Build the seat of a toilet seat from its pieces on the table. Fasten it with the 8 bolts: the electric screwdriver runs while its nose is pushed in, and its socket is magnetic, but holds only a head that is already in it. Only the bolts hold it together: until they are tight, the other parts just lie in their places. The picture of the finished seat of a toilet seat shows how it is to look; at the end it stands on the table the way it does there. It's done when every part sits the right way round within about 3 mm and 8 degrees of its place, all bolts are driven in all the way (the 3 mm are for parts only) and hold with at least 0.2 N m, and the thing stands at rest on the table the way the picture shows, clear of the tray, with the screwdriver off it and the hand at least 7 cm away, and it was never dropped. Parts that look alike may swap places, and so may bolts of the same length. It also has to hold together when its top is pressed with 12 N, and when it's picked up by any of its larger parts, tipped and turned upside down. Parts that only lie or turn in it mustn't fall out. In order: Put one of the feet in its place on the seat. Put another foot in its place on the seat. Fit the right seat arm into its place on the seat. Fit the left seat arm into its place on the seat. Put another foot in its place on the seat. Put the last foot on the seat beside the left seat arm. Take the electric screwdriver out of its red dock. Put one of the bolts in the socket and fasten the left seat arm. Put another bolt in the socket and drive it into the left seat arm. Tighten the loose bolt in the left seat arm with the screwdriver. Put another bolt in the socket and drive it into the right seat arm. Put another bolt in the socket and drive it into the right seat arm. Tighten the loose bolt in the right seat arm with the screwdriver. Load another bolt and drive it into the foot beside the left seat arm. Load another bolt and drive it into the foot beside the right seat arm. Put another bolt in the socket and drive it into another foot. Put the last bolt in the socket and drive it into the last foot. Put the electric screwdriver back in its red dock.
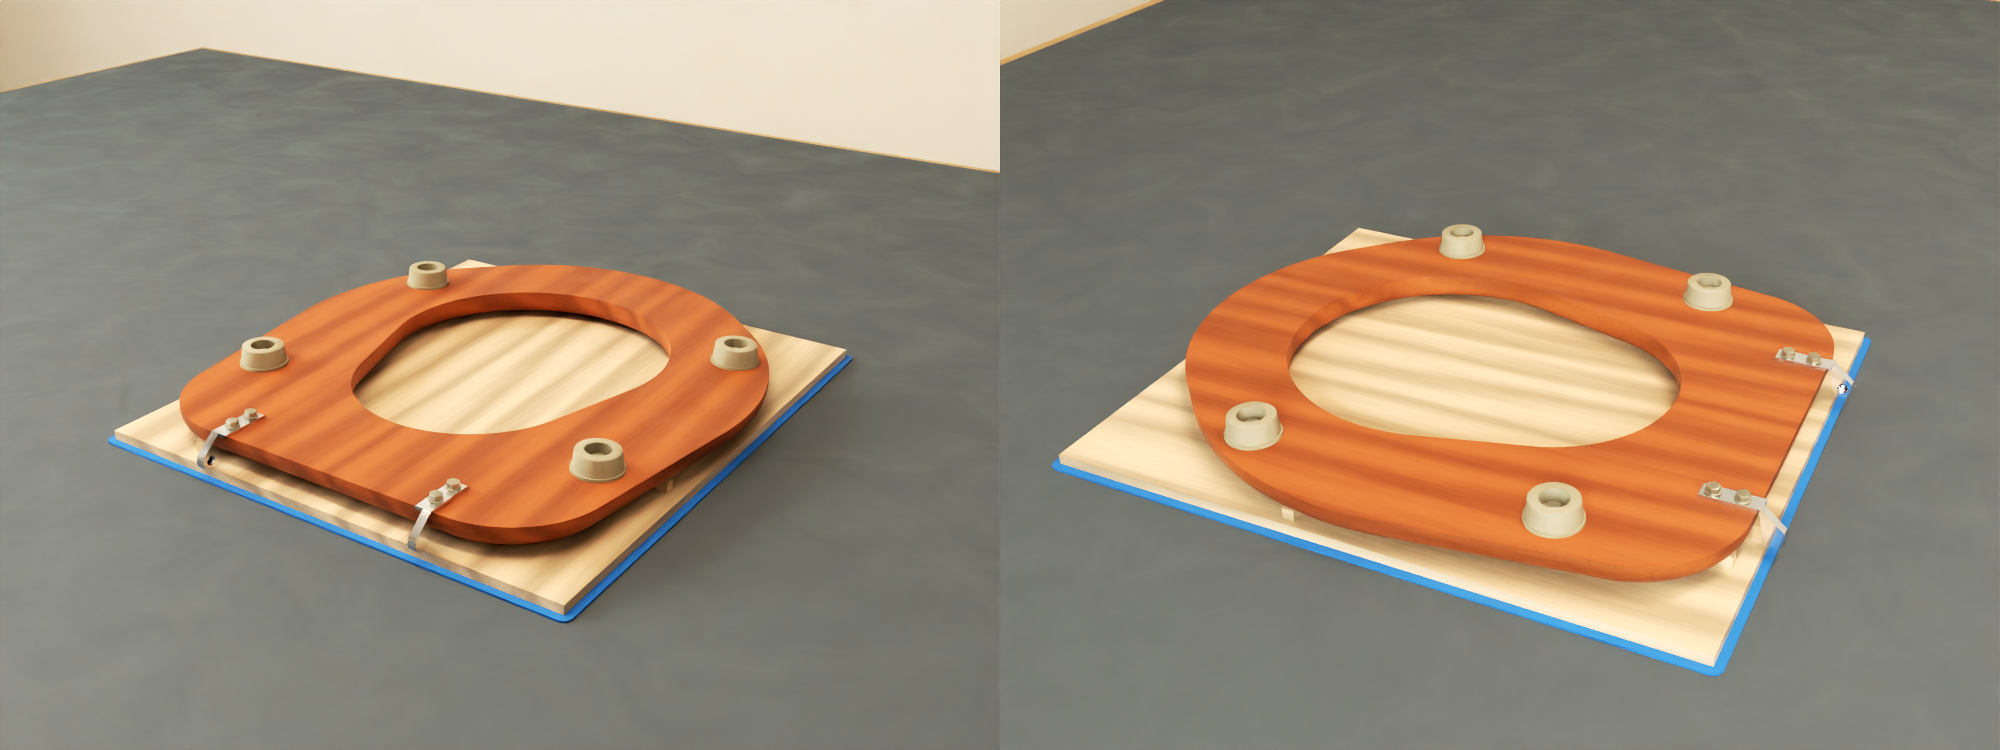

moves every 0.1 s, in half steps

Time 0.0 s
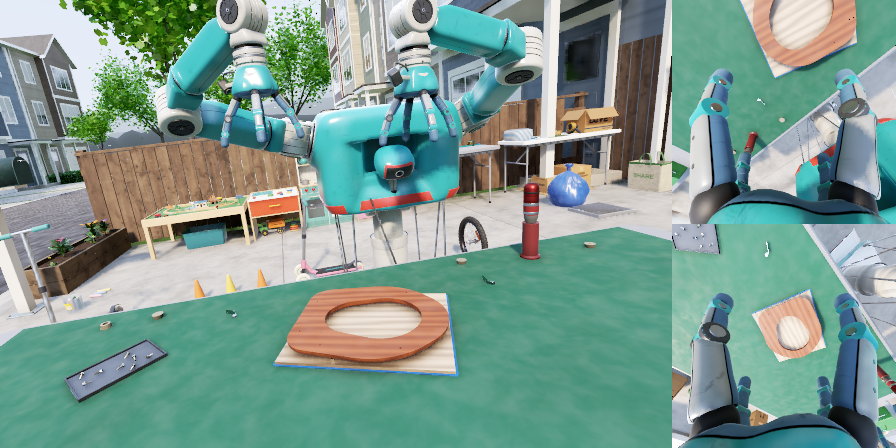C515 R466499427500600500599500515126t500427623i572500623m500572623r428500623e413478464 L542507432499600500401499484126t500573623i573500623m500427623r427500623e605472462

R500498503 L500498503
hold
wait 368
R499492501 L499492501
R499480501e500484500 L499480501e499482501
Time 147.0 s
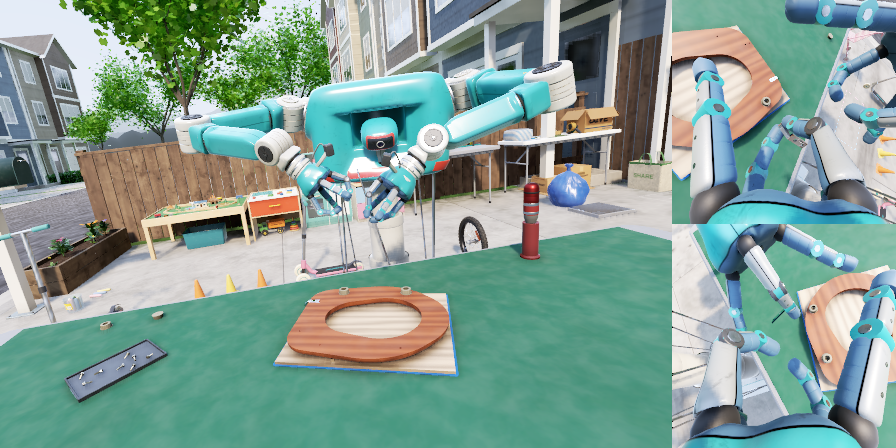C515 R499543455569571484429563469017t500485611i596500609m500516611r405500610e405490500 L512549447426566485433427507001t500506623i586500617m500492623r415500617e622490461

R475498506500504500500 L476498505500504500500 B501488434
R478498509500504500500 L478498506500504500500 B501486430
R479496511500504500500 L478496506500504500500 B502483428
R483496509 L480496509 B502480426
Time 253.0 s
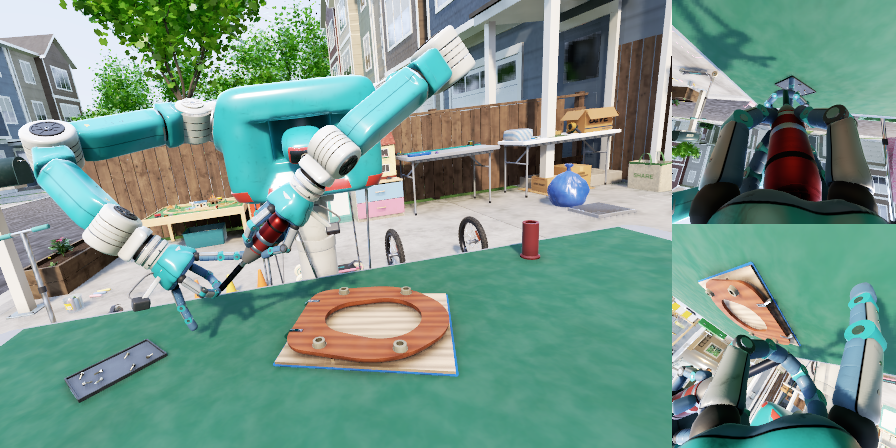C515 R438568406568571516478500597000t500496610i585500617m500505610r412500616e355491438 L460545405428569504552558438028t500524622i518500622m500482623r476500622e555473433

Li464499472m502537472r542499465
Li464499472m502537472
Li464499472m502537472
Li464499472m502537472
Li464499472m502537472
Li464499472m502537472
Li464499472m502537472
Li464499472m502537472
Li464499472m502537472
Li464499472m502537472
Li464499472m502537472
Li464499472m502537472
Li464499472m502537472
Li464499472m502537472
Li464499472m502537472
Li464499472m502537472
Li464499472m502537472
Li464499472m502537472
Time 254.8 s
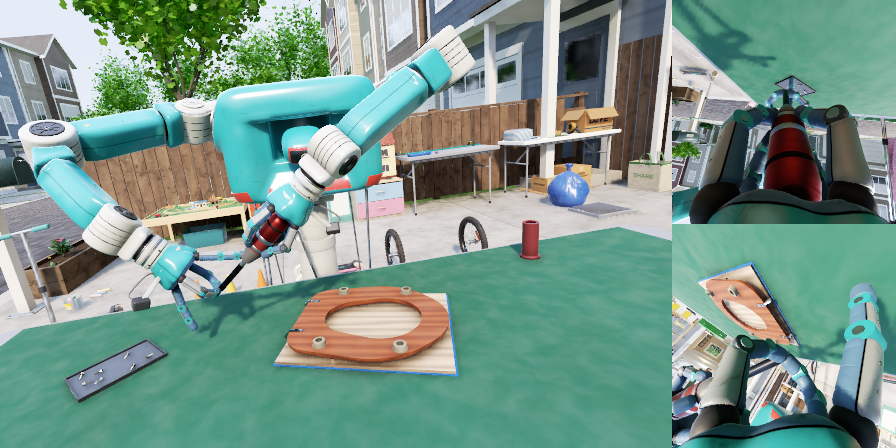C515 R438568406568571516478500597000t500496610i585500617m500505610r412500616e355491438 L460545405428569504552558438028t500524622i518500622m500482623r476500622e555473433

Li464499472m502537472
R503496503t500502499m500496498 Li464499472m502537472
Rt500501499m500498499r499500500 Li464499472m502537472
Rt500499500m500501500 Li464499472m502537472
Rt500498500m500502500 Lm502537472
Rt500496500m500504500 Lm502537472
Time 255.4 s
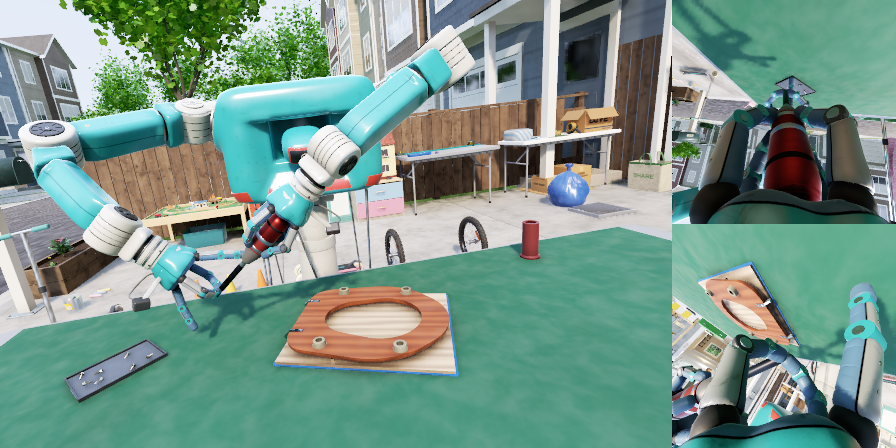C515 R438568406568571516478500597000t500495610i585500617m500506610r412500615e355491438 L460545405428569504552558438028t500524622i518500622m500482623r476500622e555474433

Rt500495500m500505500r501500501 Lm502537472
Rr502500502 Lm502537472
Rm500503500r501500501 Lm502537472
Rt500497500i502500499m500504500r498500499 Lm502537472
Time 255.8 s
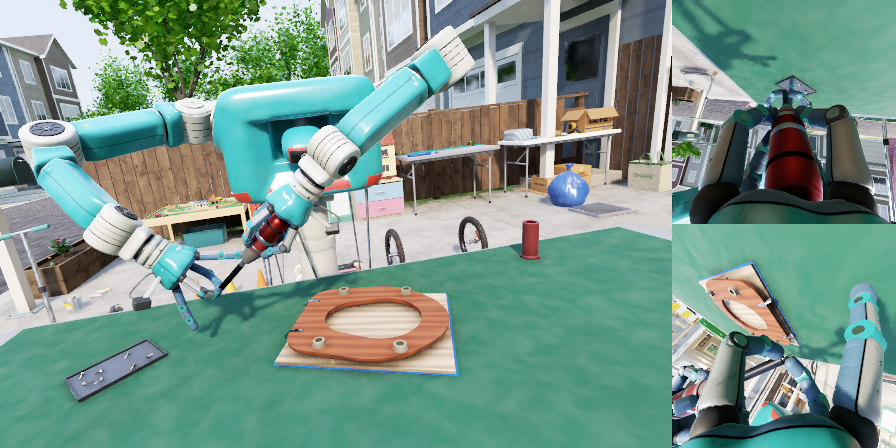C515 R439568406568571516478500597007t500490610i585500617m500510611r413500616e355491438 L460545405428569505552558438028t500524622i518500622m500482623r476500622e555474433

R496494502t500496500i507500495m500505500r494500496 L503494500m502537472
R490490502t500496501i509500494m500506501 L507488498m502537472
R479484502497498500500t500497501i508500494m500503501 L515482495496504499500m503537472
R469480501494496503500i506500495m500500501r495500495 L520480494491510497500m503537472
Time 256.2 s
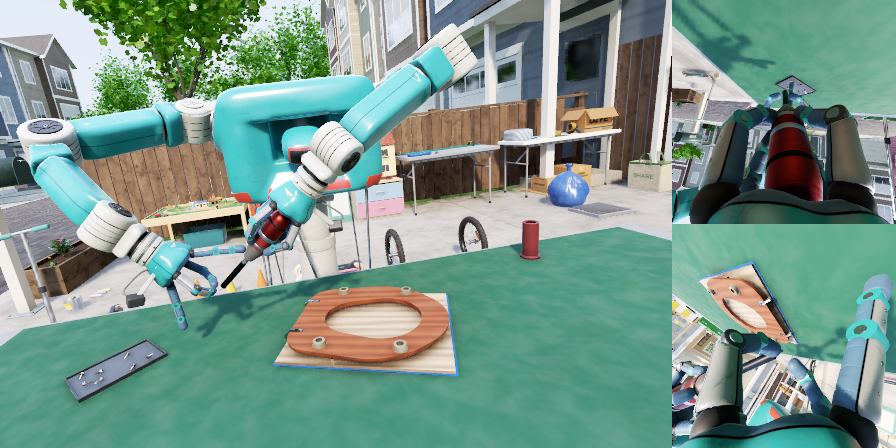C515 R436566406568571516477500597016t500486611i593500612m500515611r408500613e353490439 L462544404428570505551557436028t500524622i518500622m500482623r476500622e556473434

R458478499489490506500m500499500 L524480492481520494500m503537472
R453478497483484509500t500501500r496500497 L522482494469532490500m503537472
R448484497476476513500t500501500i502500498m500499500 L517488494457546487500m503537472
R442492500474470516500 L511496497451556485500m503537472
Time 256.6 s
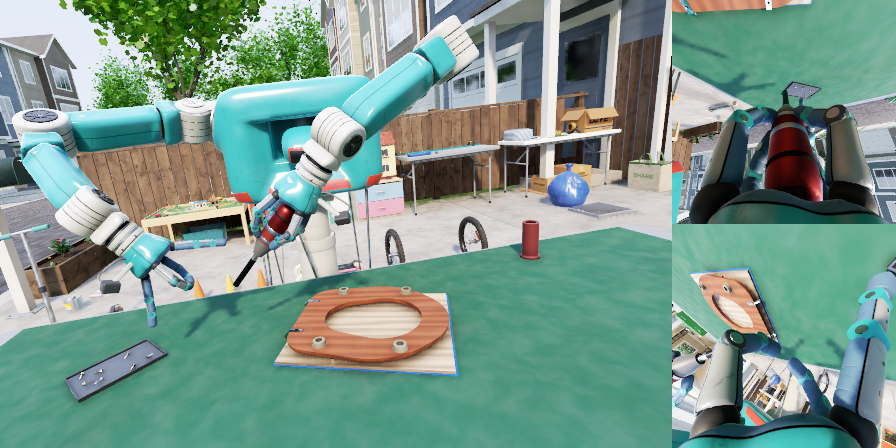C515 R424563405559579514462512592014t500487611i595500610m500514611r403500608e349484443 L467542402436577505532533411028t500524622i518500622m500482623r476500622e557469434

R441498499472468518500t500502499i501500499m500496498r501500501 L508500500448564482500m503537472
R442502498472466521500t500504497i498500501m500493496r504500503 L507502501450568480500m503537472
R443506499475464521500t500505497i496500504m500492495r505500505 L506506500451570482500m503537472
R442508498475464521500t500503498i494500505m500495497r505500504 L504506498454572482500m503537472
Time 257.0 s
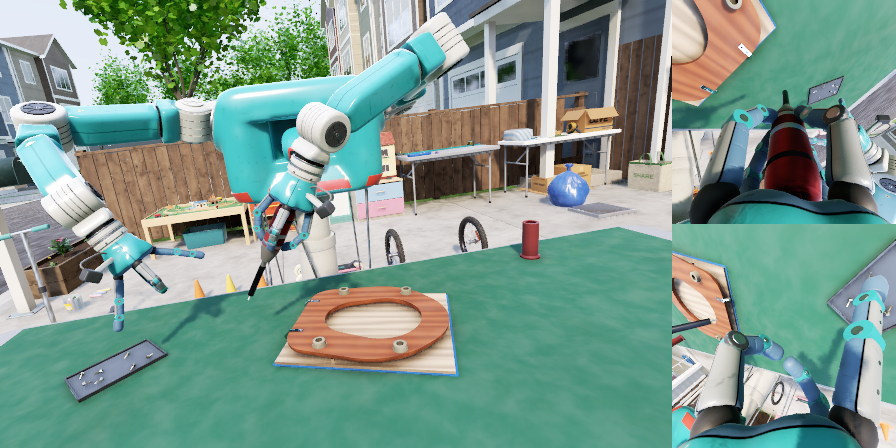C515 R411565404543589511437522575004t500491609i591500613m500508608r407500612e347480446 L469544402450587504483494402028t500524622i518500622m500482623r476500622e552468434

R442512498478464521500t500503499i495500504m500496498r505500504 L503508500460572481500m503537472
R443516499478462521500t500497503i506500495m500504504r496500496 L501508501463574481500m503537472
R446520499481462520500t500499501i507500494m500502502r496500497 L503510503465576481500m503537472
R449524499484460523500t500497502m500504503r494500495 L501508501467578480500m503537472
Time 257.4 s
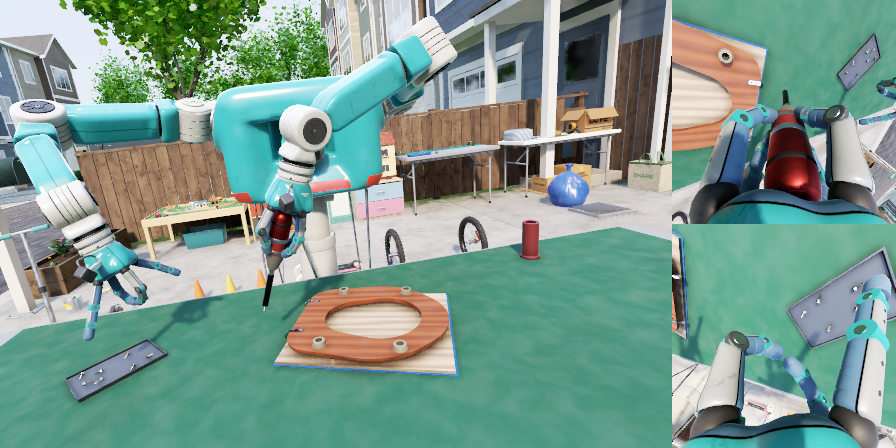C515 R398570404526596506416520550005t500490610i593500611m500509609r406500610e345479448 L470548402465594502431476431028t500524622i518500622m500482623r476500622e547469433

R453528497484460523500t500500501i504500496m500502502 L500510503472580480500m503537472
R458534499487460523500i502500498m500501502e507502490 L500510503477582478500m503537472
R463538501489462520500r499500499 L500510503481582479500m503537472
R470540500491466519500 L499508501482580481500m503537472
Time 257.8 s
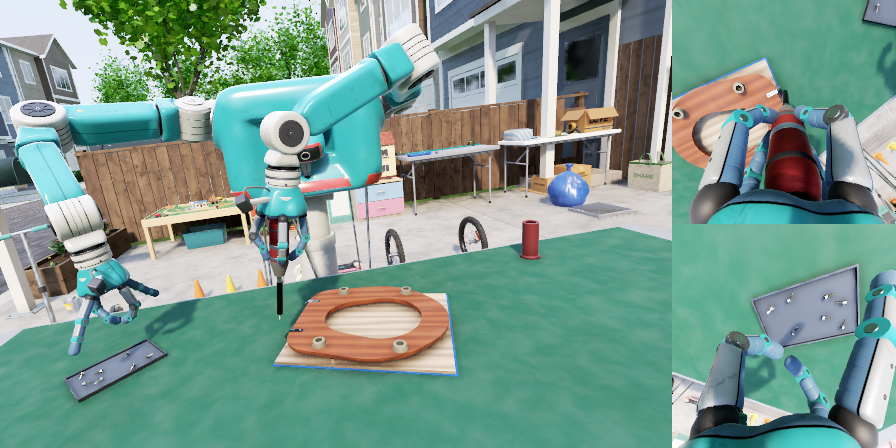C515 R389577403510599502403510524007t500490611i596500609m500510611r405500610e346480447 L470551402481598502404481482028t500524622i518500622m500482623r476500622e539471433

R479538502493474516500 L499510501487570482500m503537472
R487530499496480513500 L500506500491558483500m503537472r541500466
R493522502497488509500 L501504501494540489500m503537472
R497512503 L501502501497526494500m503537472
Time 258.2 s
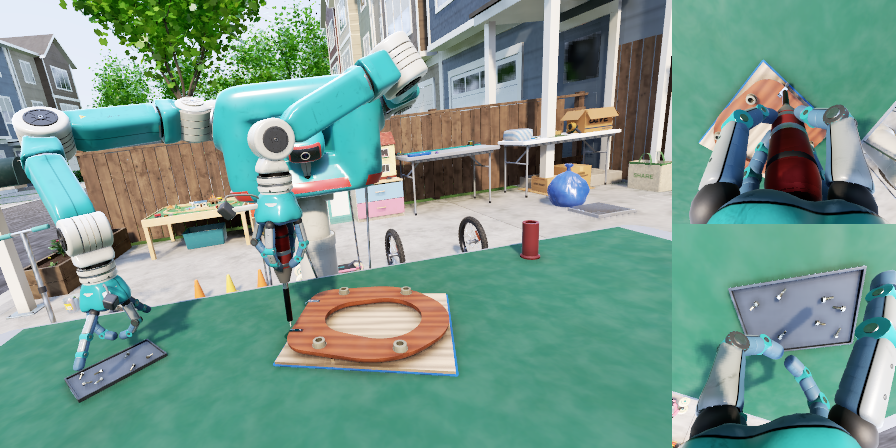C515 R385585403500600500400500508007t500490611i596500609m500510611r405500610e349484444 L471554402493600500404494528028t500524622i518500622m500482623r476500622e533473434

Lm503537472
L499494501m503537472
L499494501500500500500m503537472
Lm503537472
L500494503m503537472
Li464500471m503537472
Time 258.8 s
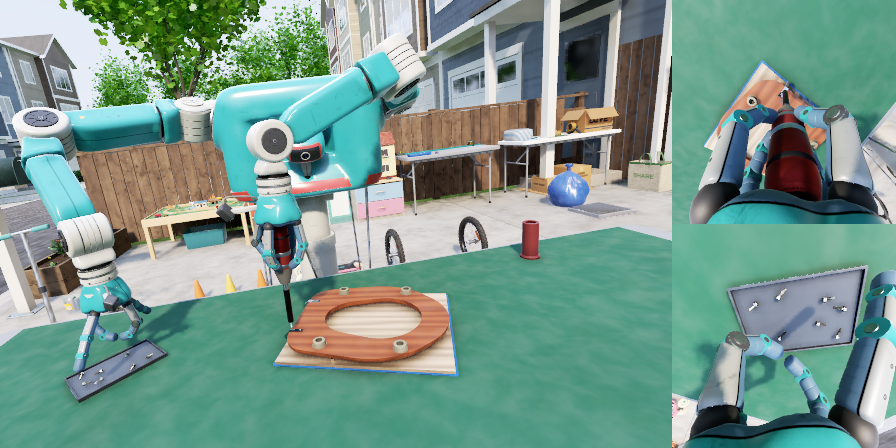C515 R385585403500600500400500508007t500490611i596500609m500510611r405500610e349484444 L471554402494600500405494531028t500524622i518500622m500482623r476500622e532474434

Lm503537472
Lm503537472
Lm503537472
Lm503537472
Lm503537472
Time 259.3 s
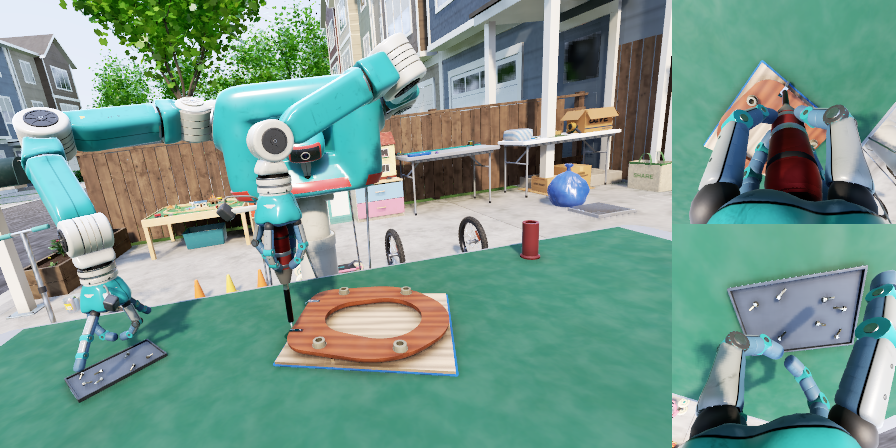C515 R385585402500600500400500508007t500490611i596500609m500510611r405500610e349484444 L471554402494600500405494531028t500524622i518500622m500482623r476500622e532474434

Lm503537472
Lm503537472
Lm503537472
Lm503537472
Lm503537472
Lm503537472
Lm503537472
Lm503537472
L500496503m503537472
L501498501m503537472
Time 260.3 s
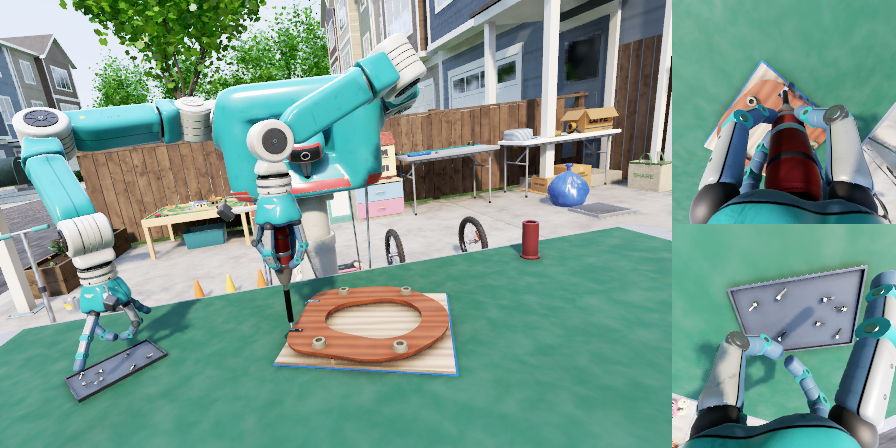C515 R385585402500600500400500508007t500490611i596500609m500510611r405500610e349484444 L471554402494600500405494531028t500524622i518500622m500482623r476500622e532474434

L501500501m503537472
L501500501m503537472
L503500503m503537472
L503500503m503537472
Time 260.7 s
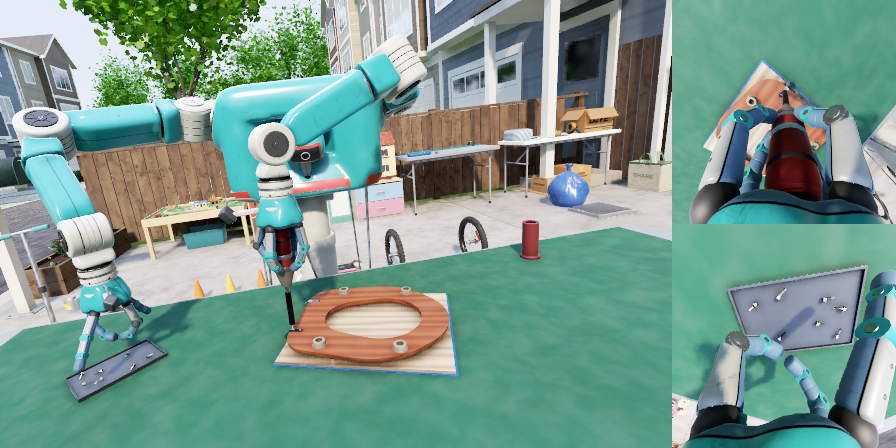C515 R385585402500600500400500508007t500490611i596500609m500510611r405500610e349484444 L471556402494600500405494531028t500524622i518500622m500482623r476500622e532474434

Lm503537472
L500498503m503537472
L500500503m503537472
Lm503537472
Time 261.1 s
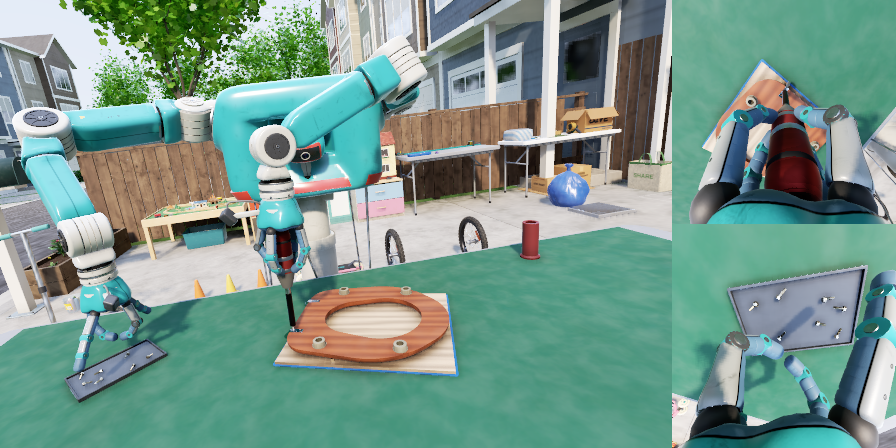C515 R385585403500600500400500508007t500490611i596500609m500510611r405500610e349484444 L472557402494600500405494531028t500524622i518500622m500482623r476500622e533475434

L500500503m503537472
Lm503537472
L500498503m503537472
L500500503m503537472
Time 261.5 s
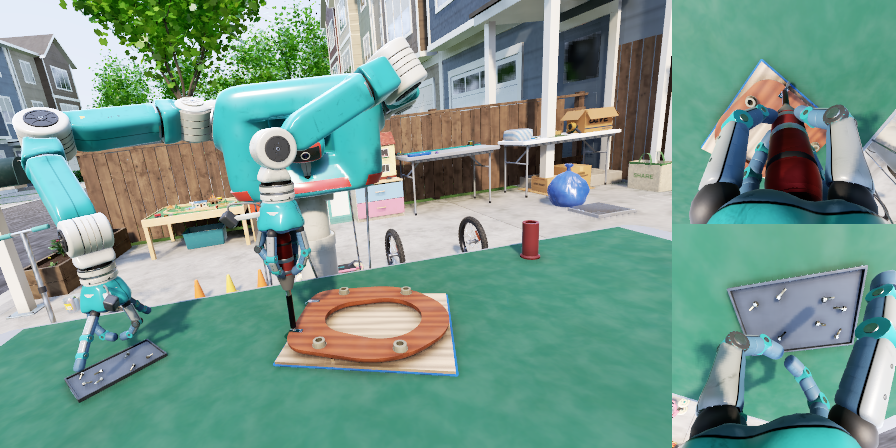C515 R385585402500600500400500508007t500490611i596500609m500510611r405500610e349484444 L472557402494600500405494531028t500524622i518500622m500482623r476500622e532476434

Lm503537472
L499496501m503537472
Lm503537472
Lm503537472
L500496503m503537472
Lm503537472
Lm503537472
Lm503537472
Lm503537472
Lm503537472
Lm503537472
Lm503537472
Lm503537472
Lm503537472
L500498503m503537472
L500500503m503537471
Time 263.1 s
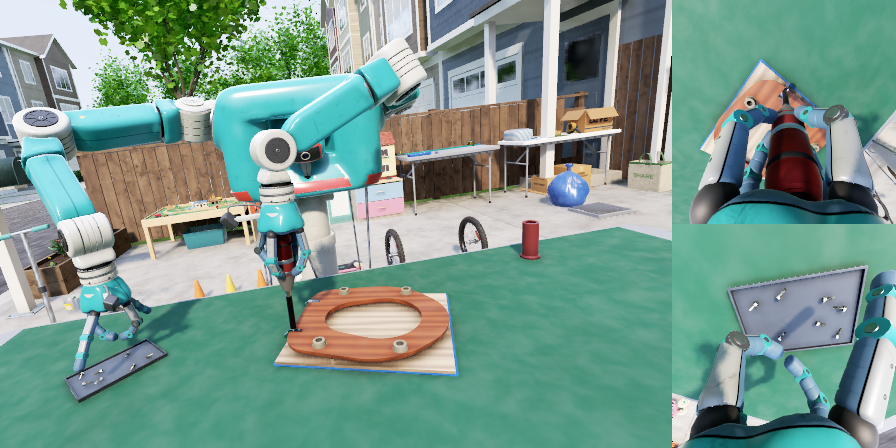C515 R385585403500600500400500508007t500490611i596500609m500510611r405500610e349484444 L471558402494600500405494531028t500524622i518500622m500482623r476500622e532476434

L500504503m503537471
L499506501m503537471
L499506501m503537471
L501506501m503537472
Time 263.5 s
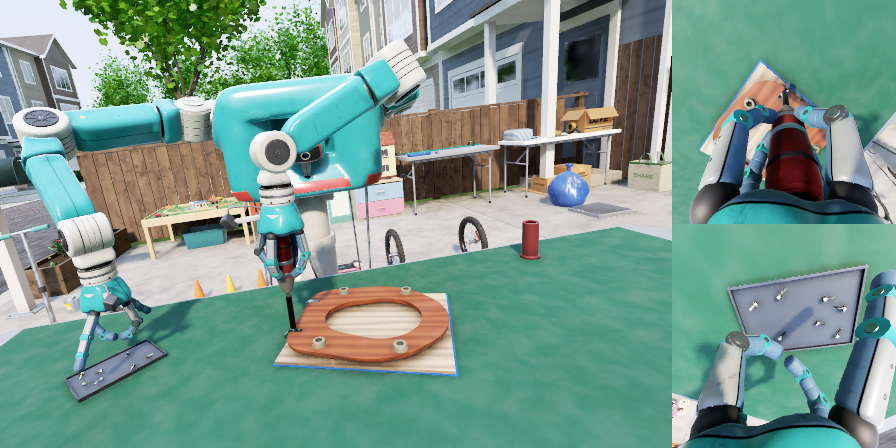C515 R385585403500600500400500508007t500490611i596500609m500510611r405500610e349484444 L471559402494600500405494531028t500524622i518500622m500482623r476500622e532477434

L501506501m503537472
L501506501m503537472
L500506503m503537472
L500506503m503537472
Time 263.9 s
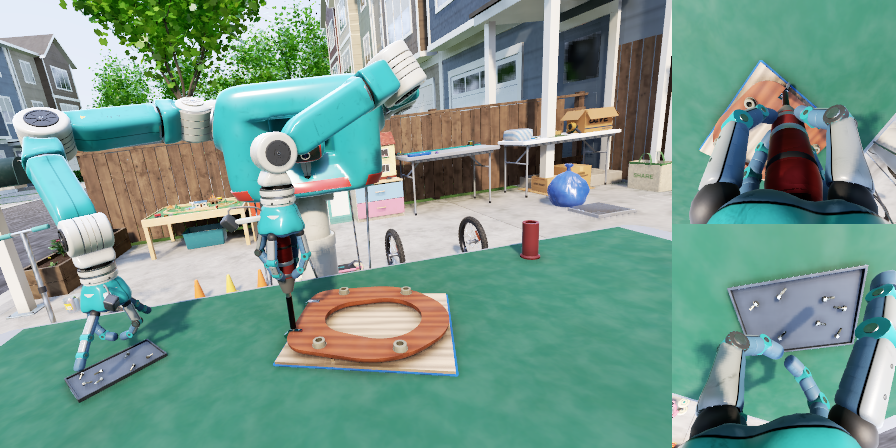C515 R385585403500600500400500508007t500490611i596500609m500510611r405500610e349484444 L471559402494600500405494531028t500524622i518500622m500482623r476500622e532477434

Lm503537472
Lm503537472
Lm503537472
Lm503537472
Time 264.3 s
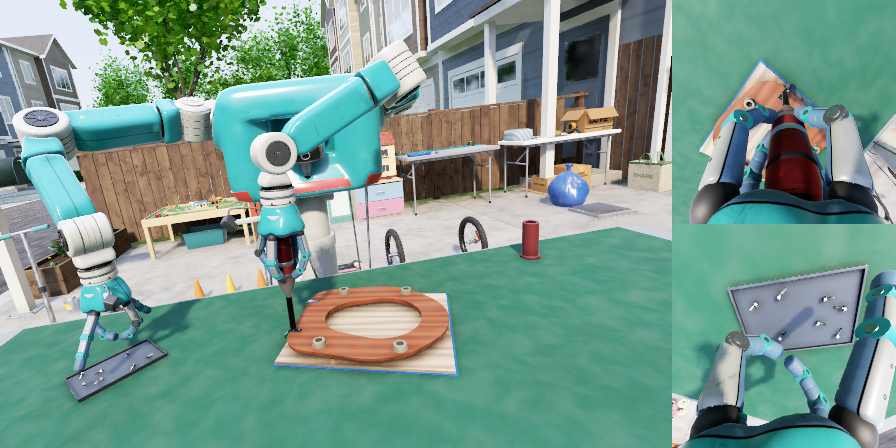C515 R385585403500600500400500508007t500490611i596500609m500510611r405500610e349484444 L471559402494600500405494531028t500524622i518500622m500482623r476500622e532477434

L500506503m503537472
Lm503537472
L501506501m503537472
Lm503537472
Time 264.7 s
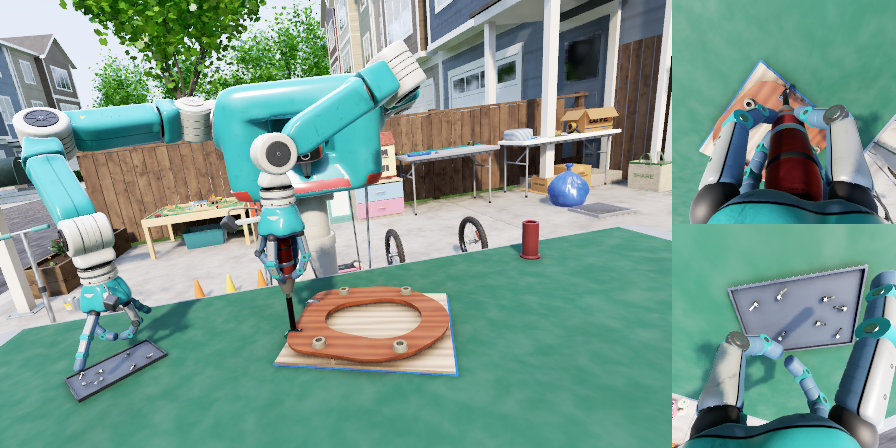C515 R385585403500600500400500508007t500490611i596500609m500510611r405500610e349484444 L471559402494600500405494531028t500524622i518500622m500482623r476500622e532477434

Lm503537472
Lm503537472
Lm503537472
Lm503537472
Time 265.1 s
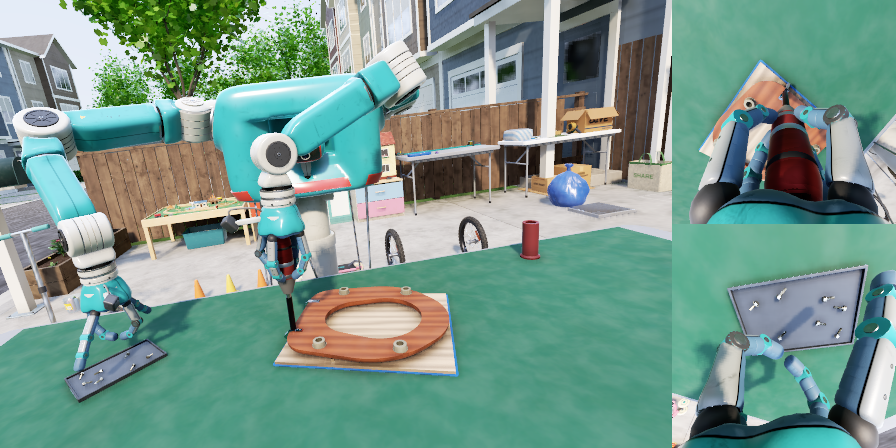C515 R385585403500600500400500508007t500490611i596500609m500510611r405500610e349484444 L471559402494600500405494531028t500524622i518500622m500482623r476500622e532477434

Lm503537472
Lm503537472
L500500503m503537472
L500496503m503537472
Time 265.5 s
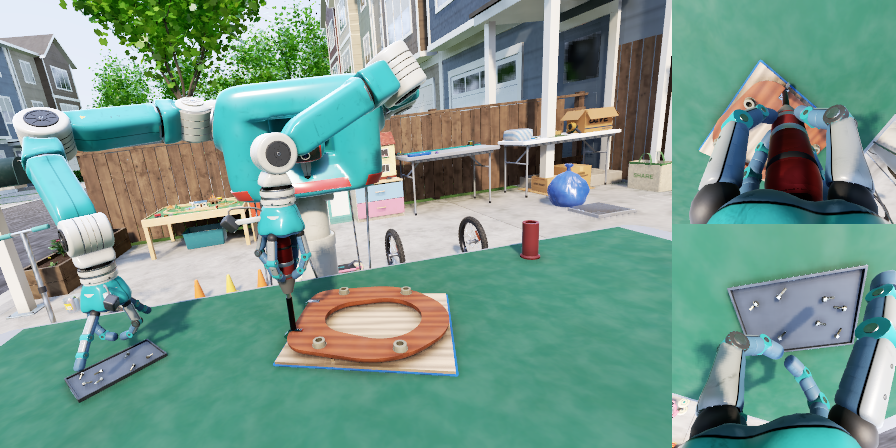C515 R385585403500600500400500508007t500490611i596500609m500510611r405500610e349484444 L471559402494600500405494531028t500524622i518500622m500482623r476500622e532477434

L501490501m503537472
L500486500m503537472
L499482501m503537471
L499478501m503537471
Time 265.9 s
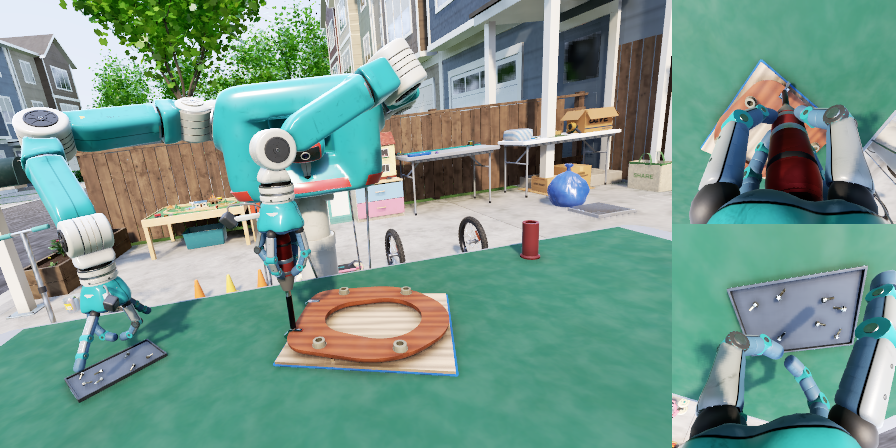C515 R385585402500600500400500508007t500490611i596500609m500510611r405500610e349484444 L471557402494600500405494531028t500524622i518500622m500482623r476500622e532476434

L499482501m503537471
L500490500m503537471
L500492500m503537471
Lm503537471
L500494503m503537471
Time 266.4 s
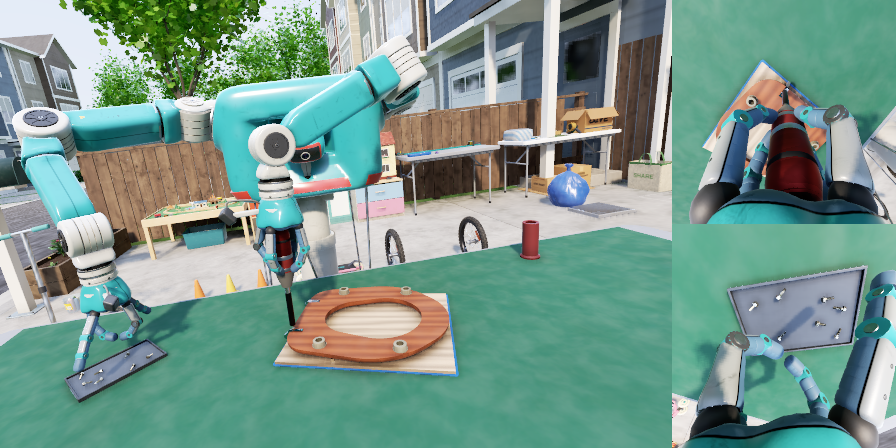C515 R385585402500600500400500508007t500490611i596500609m500510611r405500610e349484444 L471556402494600500405494531028t500524622i518500622m500482623r476500622e532475434

Lm503537471
Lm503537471
Lm503537471
Lm503537471
Lm503537471
Lm503537471
Lm503537471
Lm503537471
Lm503537471
Lm503537471
Lm503537471
Lm503537472
Lm503537472
Lm503537471
Lm503537471
Lm503537471
Lm503537472
Lm503537472
Lm503537471
Lm503537471
Lm503537471
Lm503537472
Lm503537472
Lm503537472
Lm503537471
Lm503537471
Lm503537472
Lm503537472
Lm503537472r541501467
Lm503537472r541501467
Li464501471m503537471
Li464501471m503537471
Li464501472m503537472r541501467
Li464501472m503537472r541501467
Li464501472m503537472r541501467
Li464501471m503537471
Li464501471m503537471
Li464501472m503537472r541501467
Li464501472m503537472r541501467
Li464501472m503537472r541501467
Lt501470481i464501471m503537471
Li464501471m503537471
Li464501472m503537472r541501467
Li464501472m503537472r541501467
Li464501472m503537472r541501467
R500502503 L499486501i464501471m503537471
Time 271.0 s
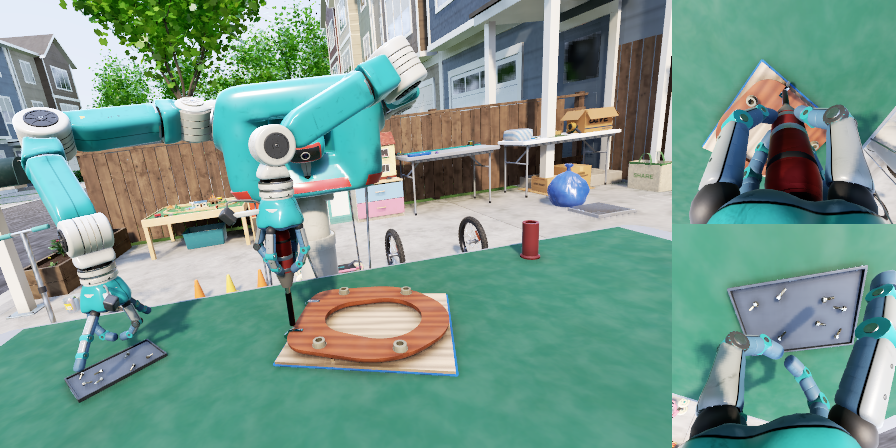C515 R385585402500600500400500508007t500490611i596500609m500510611r405500610e349484444 L471556402494600500405494531028t500524622i518500622m500482623r476500622e533475434

R500508503 L500474500i464501471m503537471
R500518503 L501464501i464501472m503537472r541501467
R501526501499500501500 L500460503i464501472m503537472r541501467
R501528501 L499470501i464501472m503537472r541501467
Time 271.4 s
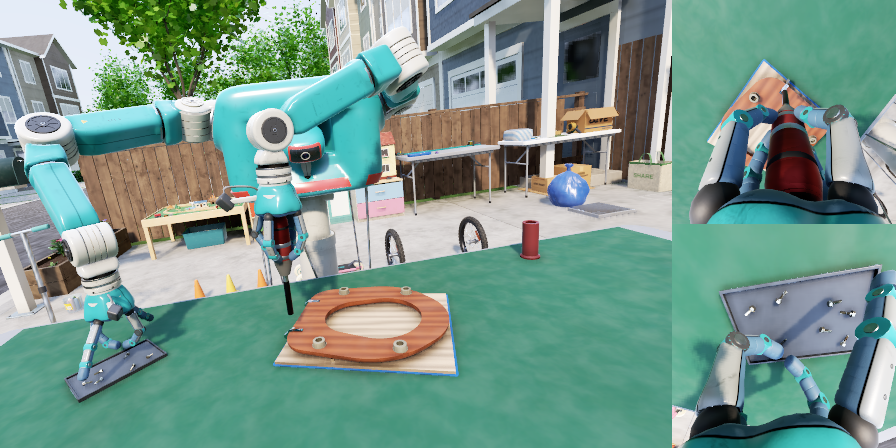C515 R385590403500600500400500508007t500490611i596500609m500510611r405500610e350487443 L471550401494600500405494531028t500524622i518500622m500482623r476500622e533471434

R500526503 L500482503i464501471m503537471
R499522504 Li464501471m503537471
R500516503 Li464501472m503537472r541501467
R501508501 Li464501472m503537472r541501467
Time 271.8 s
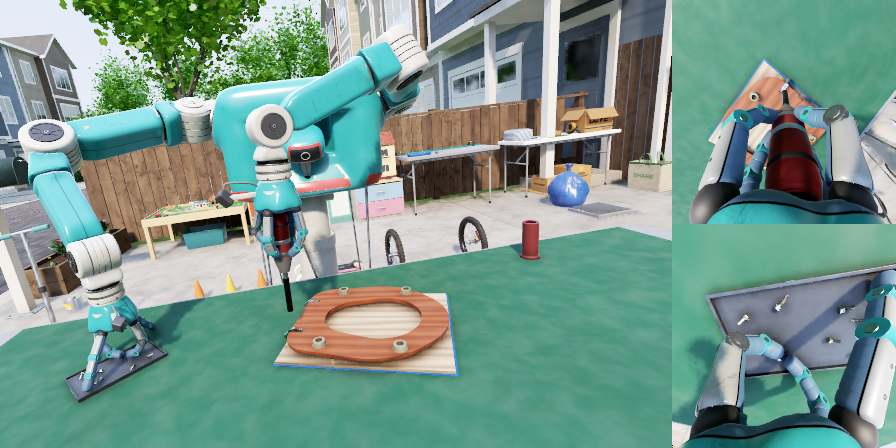C515 R386596403500600499400500508007t500490611i596500609m500510611r405500610e351491442 L472549402494600500405494531028t500524622i518500622m500482623r476500622e534470434

R499504501 Li464501472m503537472r541501467
Li464501472m503537472r541501467
Rt500500501 Li464501472m503537472r541501467
Rt500504501m500496501 L500494500i464501472m503537472r541501467
Li464501472m503537472r541501467
R499502504t500504501m500496501 Li464501472m503537472r541501467
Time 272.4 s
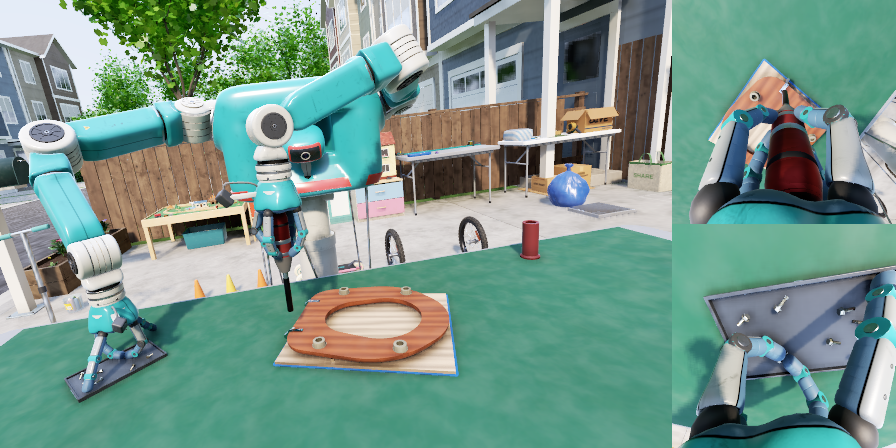C515 R386596402500600499400500508000t500494610i596500609m500507610r405500610e351491442 L472549402494600500405494531028t500524622i518500622m500482623r476500622e534470434

Rt500499500m500501500 Li464501472m503537472r541501467
R499502504t500501499i499500501m500498498r499500499 L499494501i464501472m503537472r541501467
Rt500502498i496500503m500496497r502500501 Li464501472m503537472r541501467
Ri495500504r503500502 Li464501472m503537472r541501467
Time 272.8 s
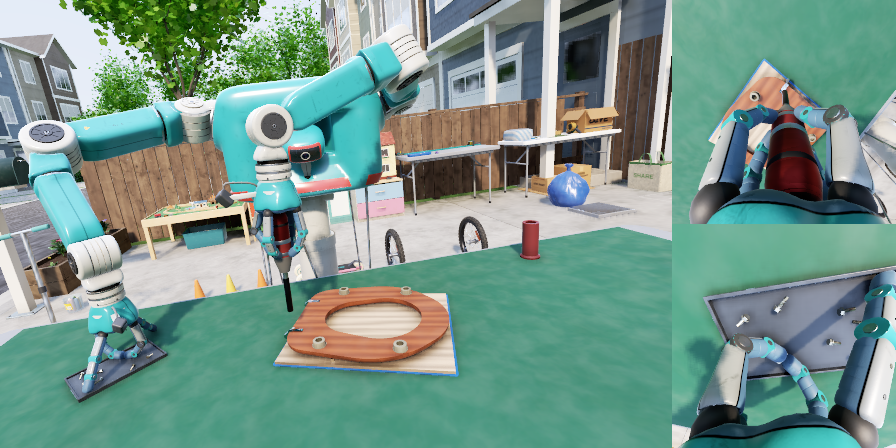C515 R386596402500600499400500508000t500494610i596500609m500506610r405500610e351491442 L472549401494600500405494531028t500524622i518500622m500482623r476500622e534470434

Ri495500504r503500502 Li464501472m503537472r541501467
Ri496500503r501500501 Li464501472m503537472r541501467
Ri495500504 Li464501472m503537472r541501467
Rr501500500 Li464501472m503537472r541501467
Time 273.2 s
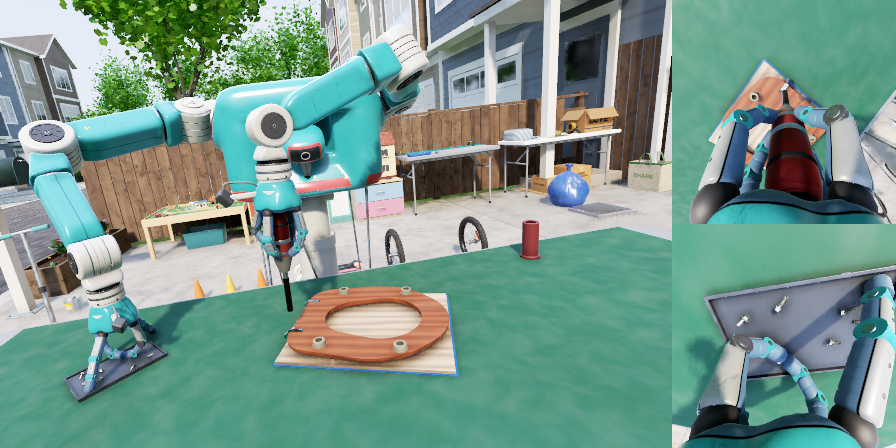C515 R386596403500600499400500508000t500494610i592500611m500506610r409500613e351491442 L472549401494600500405494531028t500524622i518500622m500482623r476500622e534470434

R499498504r501500501 Li464501472m503537472r541501467
R499494504i495500504 Li464501472m503537472r541501467
R499488501i495500504r504500503 Li464501472m503537472r541501467
R499480501t500503498i495500504m500495497r503500502 Li464501472m503537472r541501467
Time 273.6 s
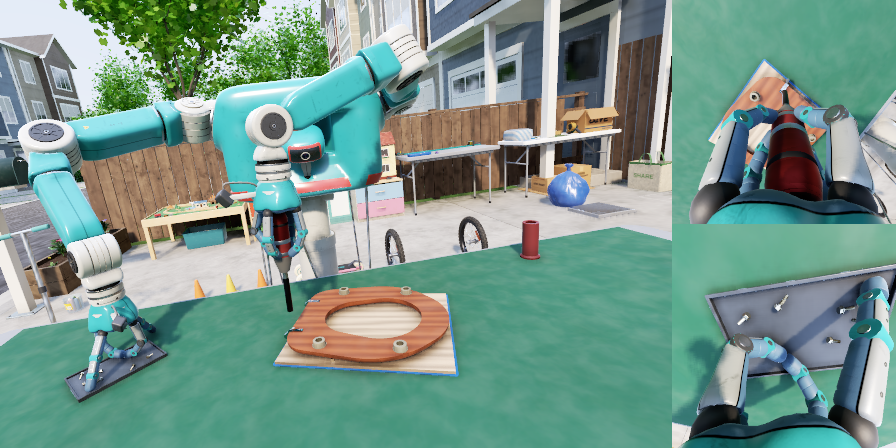C515 R385595403500600499400500508000t500494610i590500614m500506610r410500614e351491442 L471549401494600500405494531028t500524622i518500622m500482623r476500622e534470434

R499468501t500504498i494500504m500494496 Li464501472m503537472r541501467
R499460501t500504497m500493495r503500502 Li464501472m503537472r541501467
R501458501t500505497i496500502r505500503 Li464501472m503537472r541501467
R501464501i495500503r506500504 Li464501472m503537472r541501467
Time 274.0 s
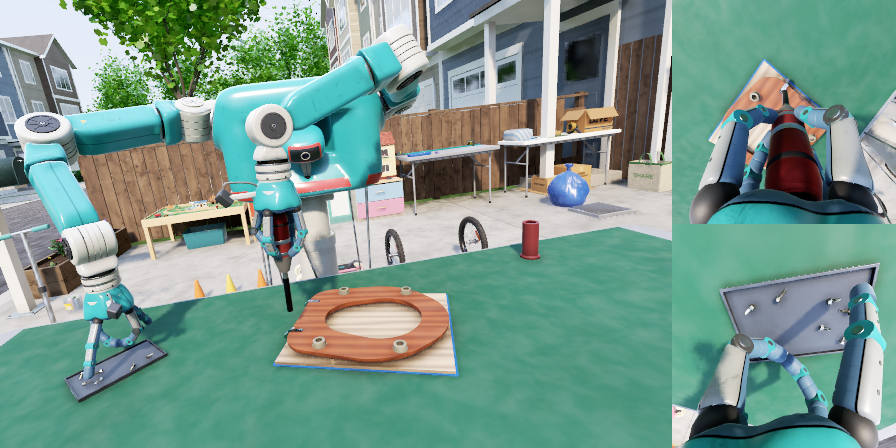C515 R385588403500600499400500508000t500495610i584500618m500506610r414500617e349486444 L471549401494600500405494531028t500524622i518500622m500482623r476500622e534470434

R500474503i495500503r505500503 Li464501472m503537472r541501467
R500482503i495500503r505500503 Li464501472m503537472r541501467
R500490503m500492494r503500501 Li464501472m503537472r541501467
Rr502500501 Li464501472m503537472r541501467
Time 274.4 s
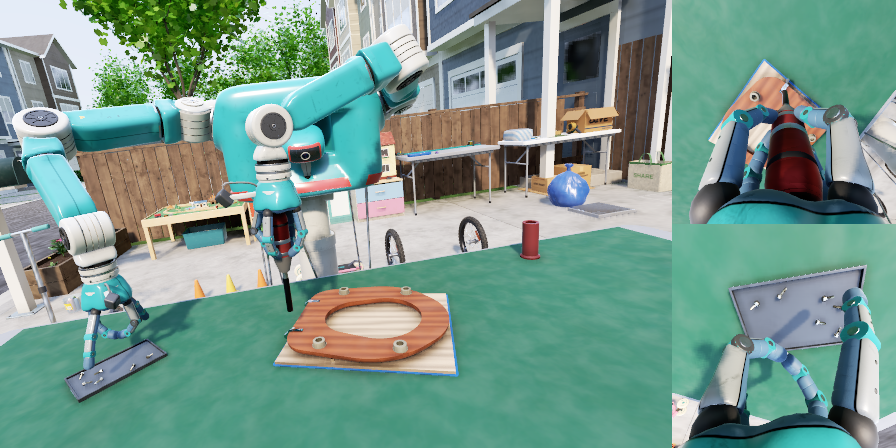C515 R385585403500600499400500508000t500495610i579500621m500506610r420500620e348484444 L471549401494600500405494531028t500524622i518500622m500482623r476500622e534470434

Rr502500501 Li464501472m503537472r541501467
Rr503500501 Li464501472m503537472r541501467
Li464501472m503537472r541501467
Li464501472m503537472r541501467
Rr502500501 Li464501472m503537472r541501467
Li464501472m503537472r541501467
Li464501472m503537472r541501467
R504490501500506497500 L501492501500492503500i464501472m503537472r541501467
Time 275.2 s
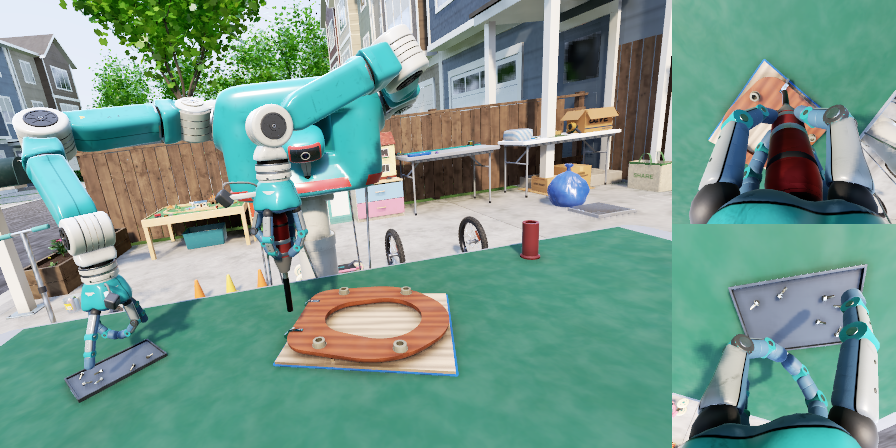C515 R385585403500600499400500509000t500495610i578500621m500506610r425500622e348484444 L471549401494600500405494530028t500524622i518500622m500482623r476500622e534470434

R509480503501512493500e499486501 L501490501503480506500i464501472m503537472r541501467
R517468502504520487500 L504486501505462510500i464501472m503537472r541501467
R526462502507530484500 L504484501506446514500i464501472m503537472r541501467
R538456503511536480500 L507482501510434518500i464501472m503537472r541501467e535484500
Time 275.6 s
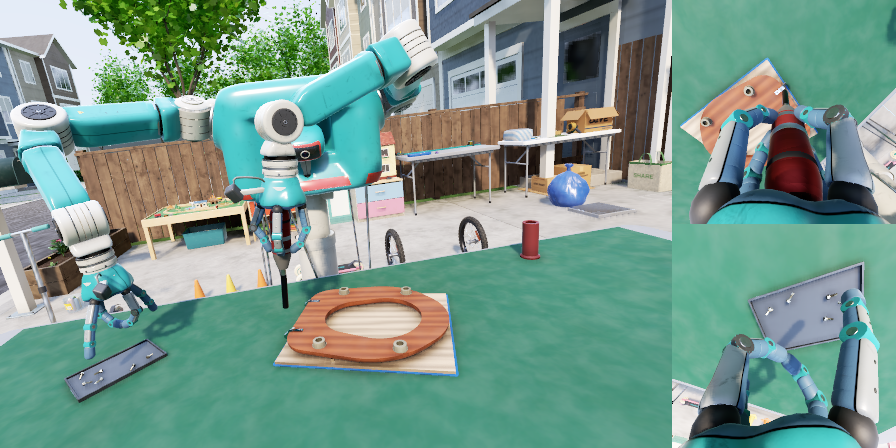C515 R390578403510599502404509527000t500495610i578500621m500506610r425500622e347481446 L472547401485599501401485498028t500524622i518500622m500482623r476500622e538469434

R551452504512542476500 L508478500515424522500i464501472m503537472r541501467
R558456508515544475500 L510474498519418523500i464501472m503537472r541501467
R562460504518542475500e504492496 L507474498522418523500i464501472m503537472r541501467
R565468504519542474500 L507478498526420522500i464501472m503537472r541501467
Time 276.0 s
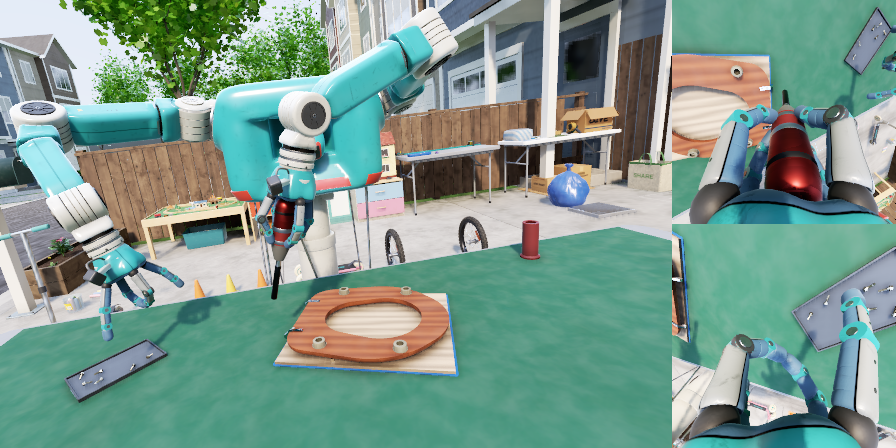C515 R404569404531595507421521558000t500495610i578500621m500506610r425500622e347480446 L473542401467594501425474439028t500524622i518500622m500482623r476500622e547465434

R564474502520542475500 L506476500530422520500i463501472m503537472r541501467
R564478505523540478500 L509478503535424522500i464501472m503537472r541501467
R567476505525540479500 L508474500536424523500i463501471m503537471r541501467
R568482506528538479500 L510476501540426521500i463501471m503537471r541501467
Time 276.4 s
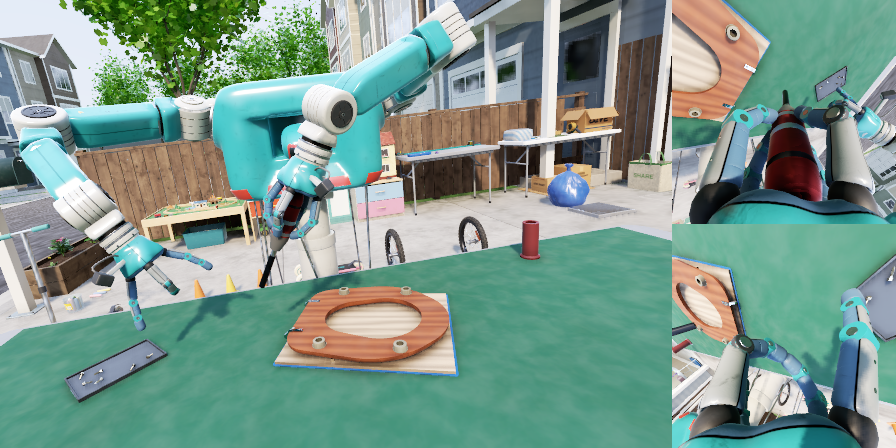C515 R420565405549586512447519583000t500495610i578500621m500506610r425500622e349482444 L474538400450587502477488403028t500524622i518500622m500482623r476500622e556464435

R567484508529536478500 L508476500543428521500i463501471m503537471r541501467
R564494508529534478500e515520484 L507476498547432520500i463501471m503537471r541501467
R561502505528532482500 L506476500550434520500i463501471m503537472r541501467
R548508504524524487500 L500482506547440520500i463501471m503537472r541501467
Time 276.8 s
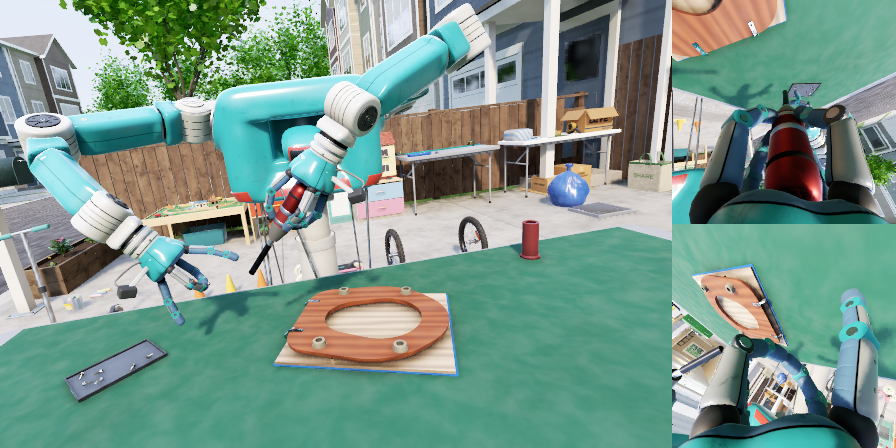C515 R433565406563576515469507595000t500495610i578500621m500506610r425500622e352487440 L475534400438578503522520405028t500524622i518500622m500482623r476500622e563465436

R534510505517518488500 L492488509542450517500i463501471m503537472r541501467
R520512505510510493500 L482504516530464512500i463501471m503537471r541501467
R510510504503504497500 L474514519520478508500i463501471m503537472r541501467
L470520521510490504500i463501471m503537472r541501467
